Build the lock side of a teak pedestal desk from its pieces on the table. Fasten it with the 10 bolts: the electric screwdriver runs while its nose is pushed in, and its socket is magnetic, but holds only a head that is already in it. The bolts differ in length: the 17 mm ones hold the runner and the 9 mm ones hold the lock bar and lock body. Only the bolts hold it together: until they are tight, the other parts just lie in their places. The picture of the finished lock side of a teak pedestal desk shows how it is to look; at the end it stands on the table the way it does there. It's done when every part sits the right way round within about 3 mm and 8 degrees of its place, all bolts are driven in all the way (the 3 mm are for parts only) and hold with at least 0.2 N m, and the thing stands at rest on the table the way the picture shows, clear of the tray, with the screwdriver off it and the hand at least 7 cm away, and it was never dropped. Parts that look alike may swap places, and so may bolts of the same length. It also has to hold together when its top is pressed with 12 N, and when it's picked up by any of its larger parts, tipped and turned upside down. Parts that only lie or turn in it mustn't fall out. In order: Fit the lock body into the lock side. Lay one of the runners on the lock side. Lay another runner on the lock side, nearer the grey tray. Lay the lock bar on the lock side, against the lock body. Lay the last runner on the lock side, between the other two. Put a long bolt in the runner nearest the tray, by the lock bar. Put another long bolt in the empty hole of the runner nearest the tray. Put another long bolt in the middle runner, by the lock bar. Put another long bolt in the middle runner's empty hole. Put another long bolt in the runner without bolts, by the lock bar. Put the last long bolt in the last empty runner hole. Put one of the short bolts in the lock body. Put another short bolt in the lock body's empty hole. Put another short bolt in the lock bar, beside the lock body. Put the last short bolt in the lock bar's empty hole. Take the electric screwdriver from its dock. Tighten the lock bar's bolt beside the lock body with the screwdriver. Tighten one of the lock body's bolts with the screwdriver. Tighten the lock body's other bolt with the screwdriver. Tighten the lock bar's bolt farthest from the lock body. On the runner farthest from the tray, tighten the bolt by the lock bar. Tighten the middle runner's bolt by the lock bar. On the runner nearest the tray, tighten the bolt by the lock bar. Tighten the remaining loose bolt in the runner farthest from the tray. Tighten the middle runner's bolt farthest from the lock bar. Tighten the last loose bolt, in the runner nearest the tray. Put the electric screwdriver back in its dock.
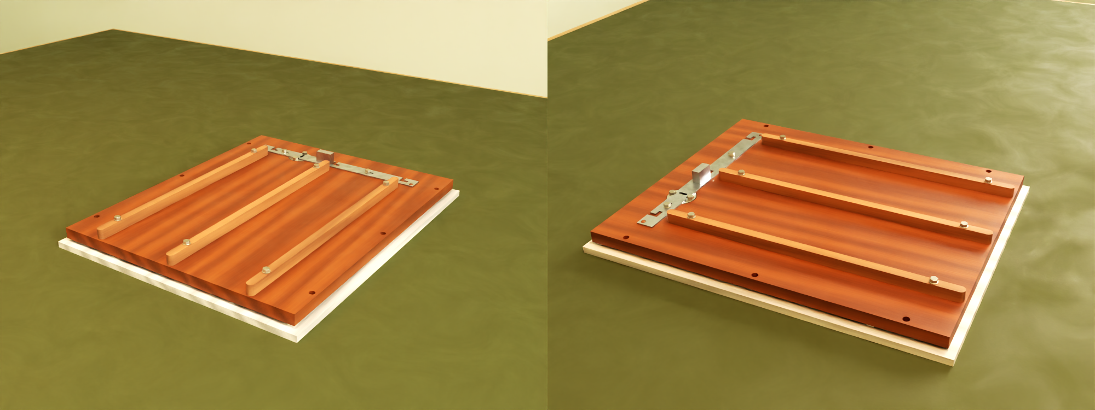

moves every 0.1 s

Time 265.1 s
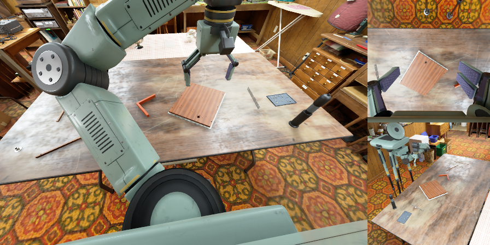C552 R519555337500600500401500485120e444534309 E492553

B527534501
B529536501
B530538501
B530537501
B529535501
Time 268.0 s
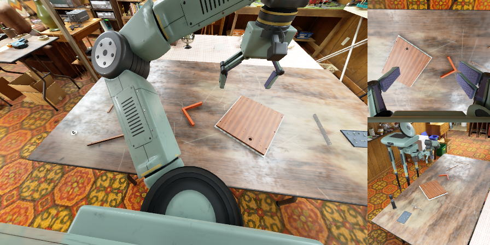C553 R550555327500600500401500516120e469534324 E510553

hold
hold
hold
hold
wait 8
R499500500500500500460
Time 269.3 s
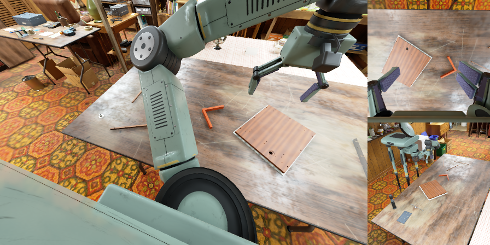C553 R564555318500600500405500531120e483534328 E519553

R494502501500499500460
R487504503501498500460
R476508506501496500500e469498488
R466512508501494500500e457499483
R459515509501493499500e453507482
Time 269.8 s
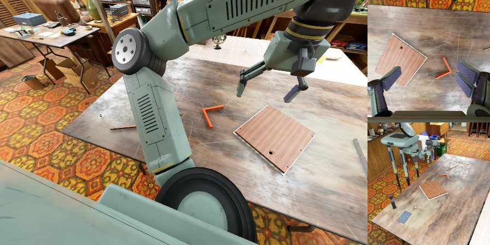C553 R554558321500600502403500526112e472535324 E519553

R456517510502493499460e450506475
R455518510502492500460e452508473
R456517509502492501460e455506469
R455517509501492500460e456506464
R454516509501493500460e458504459
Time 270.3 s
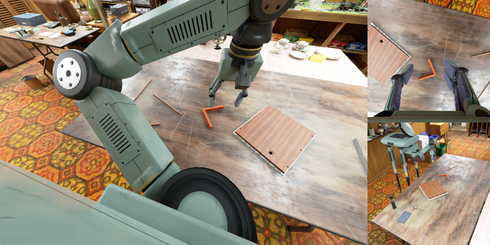C553 R530567325501600505401501512065e446539308 E519553

R453516510502493500460e461505458
R452517510502492501468e466510460
R454517511502492501500e471506457
R454516512502492501500e475507459
R454515511502492501500e478504458
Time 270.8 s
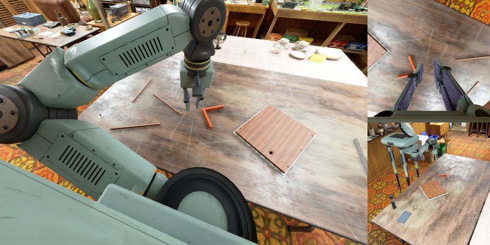C553 R506576331500600508400500498024e429543286 E519553

R455516509502493500500e481504458
R455517509502493500500
R454517510502492501500
R454518511502492501500e490508467
R455517511502492501500e494497465
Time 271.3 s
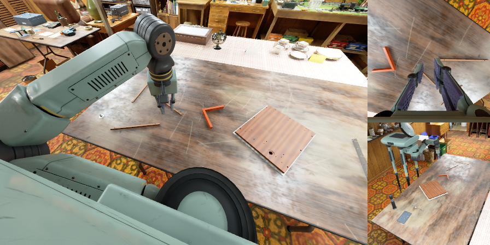C553 R481586336499599512401501484024e421549266 E519553

R455516511502492501500
R455516512502492501500
R456516512502493501500
R457516511503493501500
R456516510503492501500
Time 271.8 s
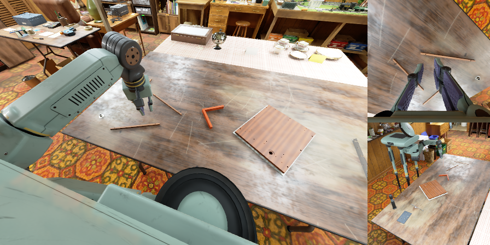C553 R460593341497599514404501472024e418554255 E519553

R455517509502492501500e497510486
R455516509502492502500
R456516510502492502500
R456517510502492501500
R455518510502492501500
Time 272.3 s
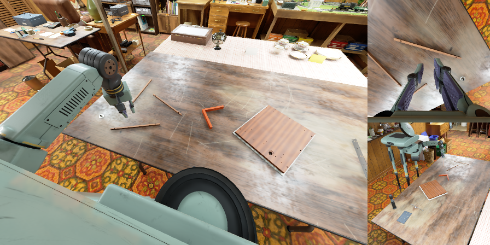C553 R434604346493598517410501457024e417560250 E519553

R454518511502492501500
R454517513502492502500
R455517513502493502500
R455517512502493502500
R455516512503492502500
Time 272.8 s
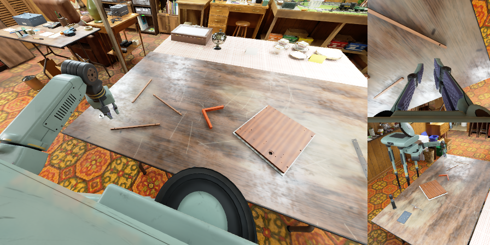C553 R411612351489598518416500446024e416566251 E519553

R456516512502492502500
R456517512502492502500
R459516511502493502500
R469511508502495501500
R479507506501497501500
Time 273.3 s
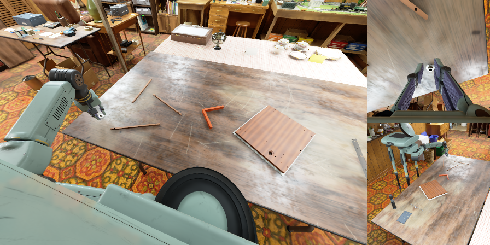C553 R388621356484597519424500435024e416570257 E519553

R491503504501498501500
hold
hold
hold
hold
hold
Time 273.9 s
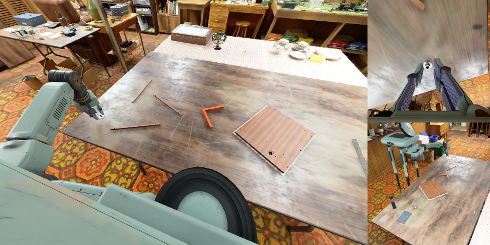C553 R385622358483597520425500434024e416570258 E519553

hold
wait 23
R499503501
R498507504
R498511505
R498511505
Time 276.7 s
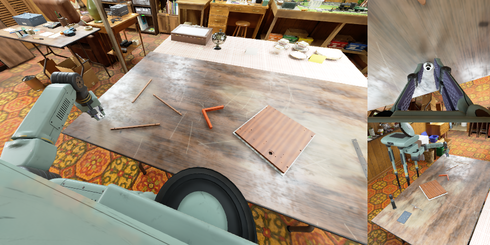C553 R384626359483597520425500434024e416572259 E519553

R499508503
hold
hold
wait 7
R500501501
R500502501
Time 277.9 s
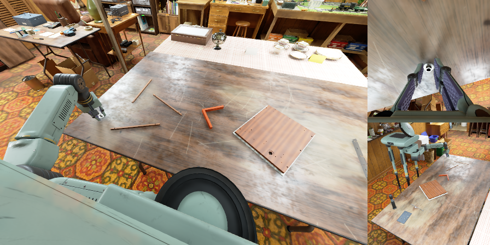C553 R384627360483597520425500434024e416572260 E519553

R501504500
R501504500
R500500500
hold
hold
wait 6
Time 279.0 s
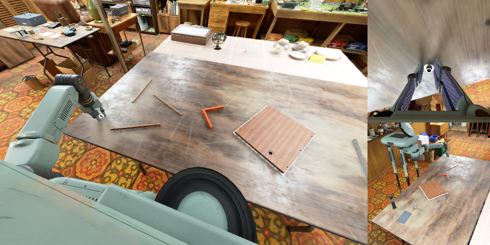C553 R384628360483597520425500434024e416573260 E519553

R500500500500500500485
hold
hold
hold
hold
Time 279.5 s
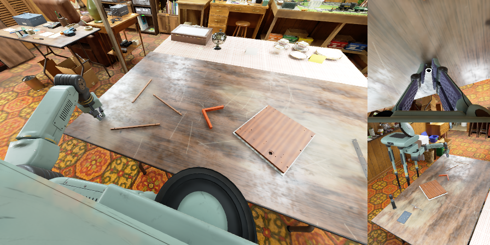C553 R384628360483597520425500434014e416573260 E519553

hold
R500500500500500500495
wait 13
R500498500
R500493499
R502486499
R505479500
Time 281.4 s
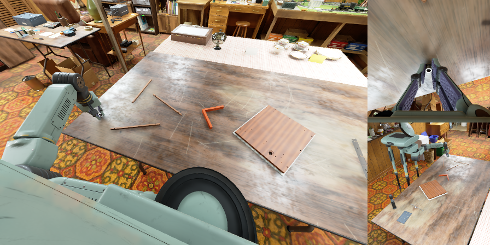C553 R384625360483597520425500434014e416571260 E519553

R512478500498500499500
R525484500497500497500
R538492500496500496500
R545497499495500496500
R549498500495500496500
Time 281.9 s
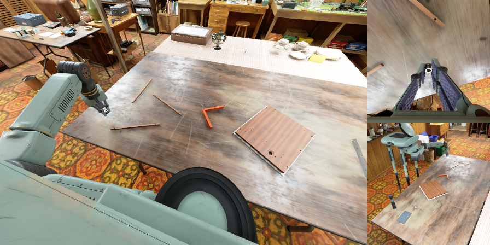C553 R396618360487598516425500434014e417566261 E519553

R551499500495500495500
R551499500494500495500
R549499499494500495500
R550499500495500495500
R549500501495500495500
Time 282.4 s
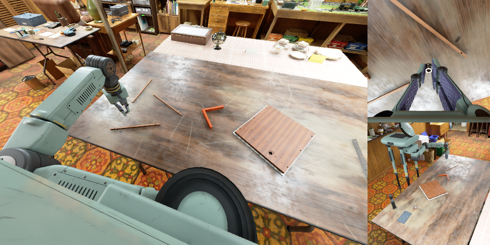C553 R425617360495600506425500433014e418564267 E519553

R550500502495500495500
R550500501495500495500e505503520
R549499501495500495500
R549499501495500495500
R550499501494501495500
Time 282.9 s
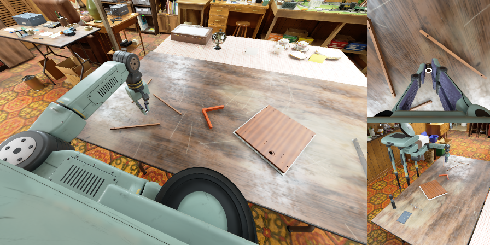C553 R452616361503600497425500433014e420564277 E519553

R549500500495500495500
R548500500495500495500
R548500500495500495500
R549500500495500495500
R549499499495500495500
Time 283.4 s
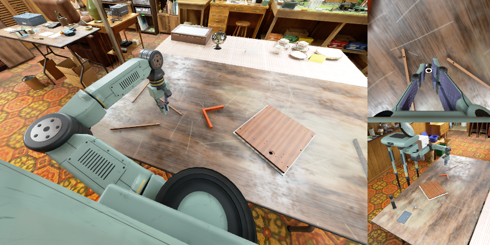C553 R478616361511599487425500434014e426565291 E519553

R551498500495500495500
R551499501495500495500
R551500502495500495500
R551500501495500495500
R549500499495500496500
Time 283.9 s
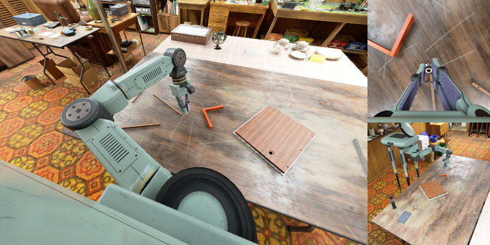C553 R505615362519596478425500434014e435566306 E519553

R550499499495500495500
R549500499496500495500
R549500499496500495500
R549500500495500496500
R549500502495500495500
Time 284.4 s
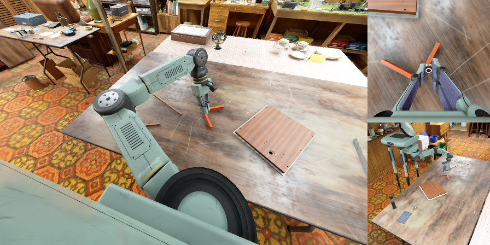C553 R528615361526592471425500434014e448569319 E519553

R549501502495499495500
R549501502495499495500
R549500501495500495500
R550499501496500495500
R549499500496500495500
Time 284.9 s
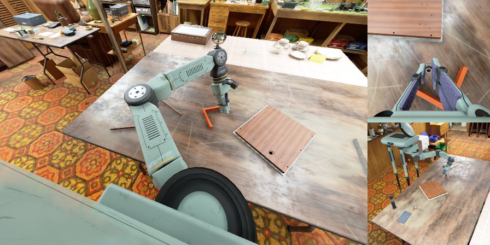C553 R554615362533586462425500434014e465573331 E519553

R549499500496500495500
R549500501495500495500
R548500501495499496500
R549500500496499496500
R549500499496499495500
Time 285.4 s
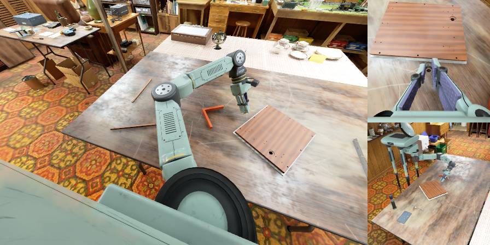C553 R583615363540579454425499434014e486577338 E519553

R549500499495500495500
R549500500495500495500
R545501500495499494500
R534502501493499493500
R520503501490499491500
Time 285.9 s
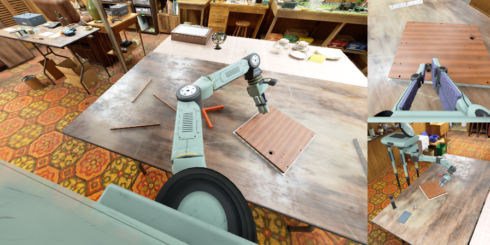C553 R607616363548569446425500434014e507581340 E519553

R508505502488500489500
R501506503487500487500
R499506502486500487500
R499506501486500488500
R499506501487500489500
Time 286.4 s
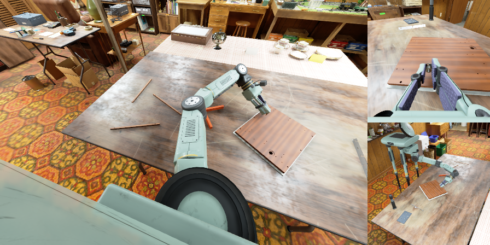C553 R608618364560543432425500434014e511593338 E519553

R499506502489500490500
R499505501491500492500
R500502500495500496500
hold
hold
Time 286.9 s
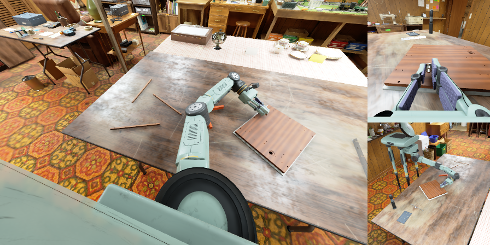C553 R608620365564526428425500434014e515599336 E519553

R500500501500500500500
hold
R500500500
hold
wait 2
R500501500
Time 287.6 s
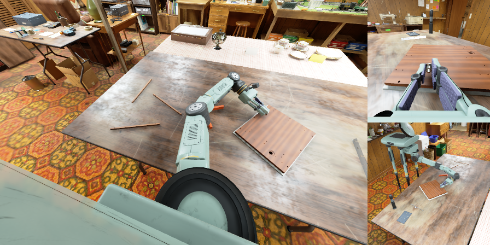C553 R608620365564526428425500434014e515599336 E519553

R500502500
R500503500
R500504499
R500504499
R500503500
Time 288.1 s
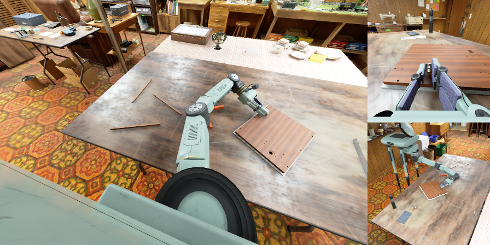C553 R608622365564526428425500433014e515600336 E519553

R500500500
hold
hold
hold
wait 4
R500500500500500500514
